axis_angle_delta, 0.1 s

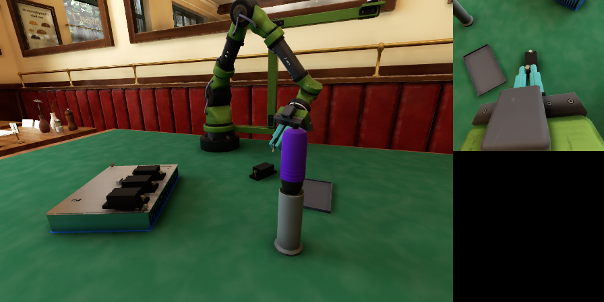R 190 281 87, 65 -33 -68, -39 -92 8, 11. Camera 831 410 283, -86 -40 -31, -40 91 -4

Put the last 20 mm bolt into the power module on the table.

position: -0.4 -0.5 -0.2; rotation: 0.59 -0.62 -0.52 5.0; gripper: 0.0
